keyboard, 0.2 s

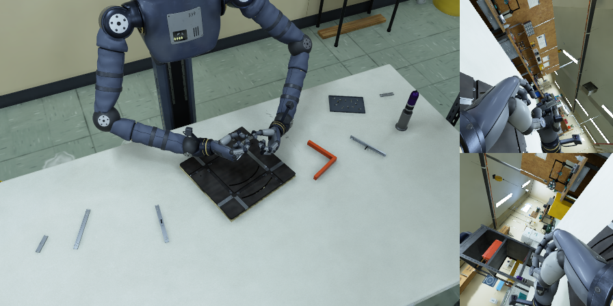R 65 1178 1058, 87 -31 40, 42 0 -91, 2, tips 18 35 106, 18 59 108, 7 45 63, -10 43 56, -22 42 50. L 88 1213 1068, -87 -31 -39, -41 0 91, 13, tips 17 -27 107, 18 -66 108, 6 -43 75, -10 -40 66, -21 -39 60. Base. Camera 1369, 0 77 64, 100 0 0

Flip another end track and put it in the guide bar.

R> x2
